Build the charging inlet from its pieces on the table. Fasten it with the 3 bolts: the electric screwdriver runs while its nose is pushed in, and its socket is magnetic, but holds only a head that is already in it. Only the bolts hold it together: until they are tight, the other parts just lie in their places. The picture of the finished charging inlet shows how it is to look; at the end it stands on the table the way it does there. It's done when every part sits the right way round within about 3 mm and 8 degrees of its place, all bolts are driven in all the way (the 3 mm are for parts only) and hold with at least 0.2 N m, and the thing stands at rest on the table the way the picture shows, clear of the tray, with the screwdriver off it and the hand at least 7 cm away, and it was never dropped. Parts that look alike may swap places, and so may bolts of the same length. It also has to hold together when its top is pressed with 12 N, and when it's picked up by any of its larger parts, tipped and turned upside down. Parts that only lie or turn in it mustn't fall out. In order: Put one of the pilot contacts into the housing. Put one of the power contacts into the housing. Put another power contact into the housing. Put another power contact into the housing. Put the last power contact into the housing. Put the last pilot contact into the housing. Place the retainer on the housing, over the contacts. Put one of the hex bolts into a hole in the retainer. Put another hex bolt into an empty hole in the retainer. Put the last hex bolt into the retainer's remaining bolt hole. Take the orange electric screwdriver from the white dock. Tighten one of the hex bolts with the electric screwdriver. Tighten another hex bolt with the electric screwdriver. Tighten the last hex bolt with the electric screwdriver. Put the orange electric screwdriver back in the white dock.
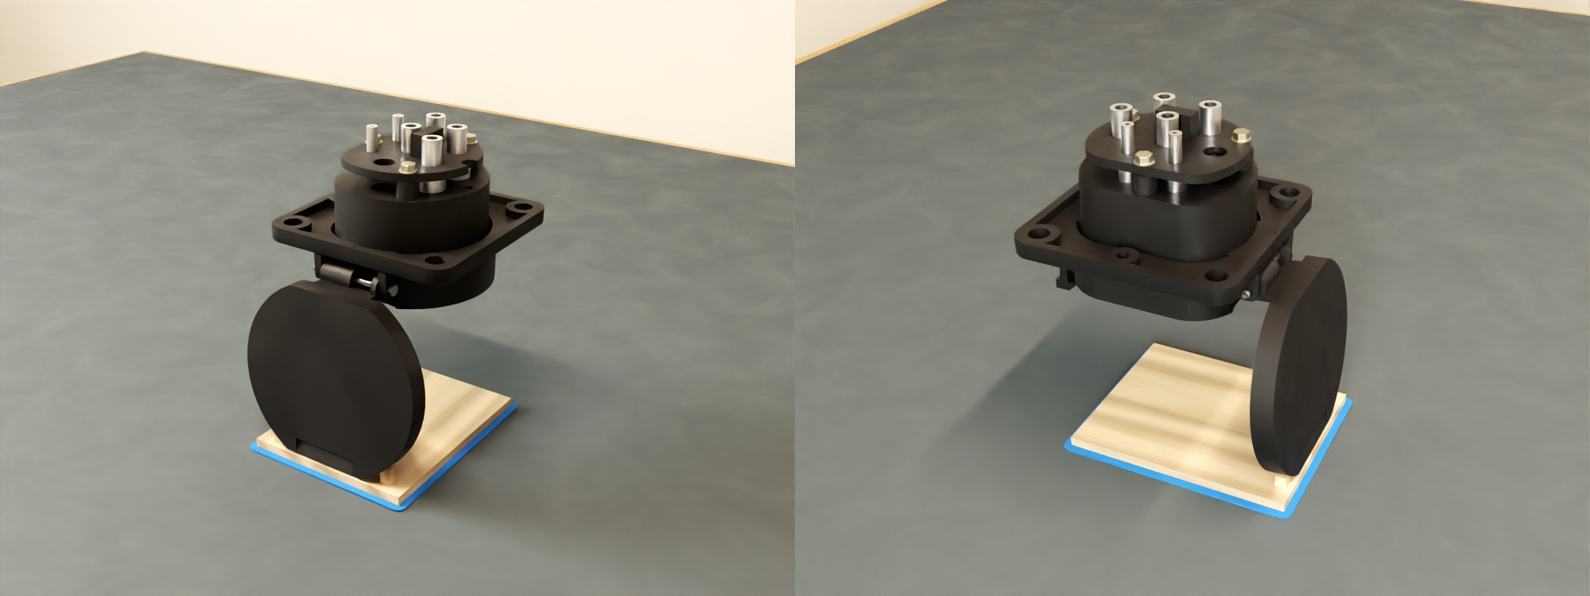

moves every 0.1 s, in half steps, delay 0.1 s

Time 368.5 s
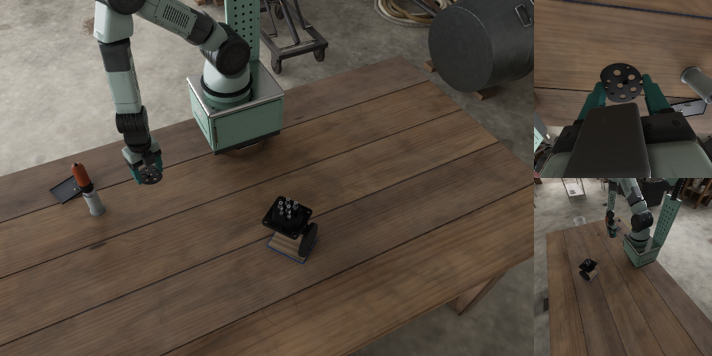C551 R417756461500600501423501436064e422619483

R556490468500538500500
R558490472500538500500
R556488476500536500500
R556486476500536500500
R556484476500538498500
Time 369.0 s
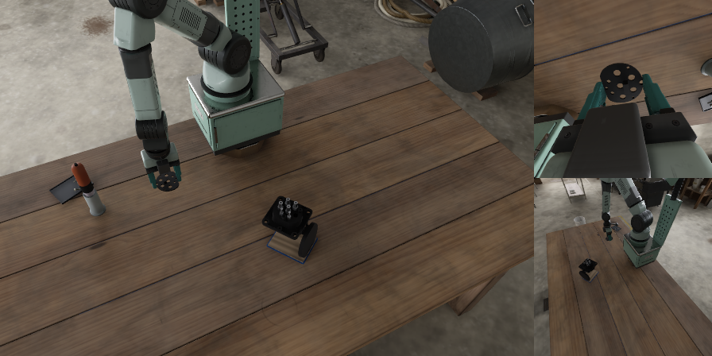C551 R432754454500600501406500466064e435616474

R556482476500538498500
R554482478500538500500
R556482482500538500500
R556482484500538500500
R556480482500538500500
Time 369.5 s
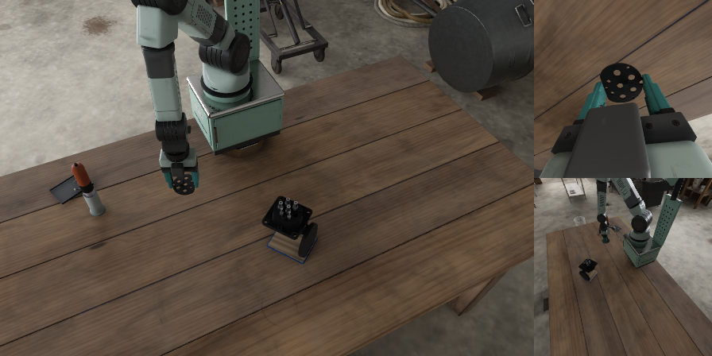C551 R447749448500600501400500500064e448612471

R556478482500538500500
R554478482500538498500
R554480484500538498500
R554480484500538500500
R552480484500536500500
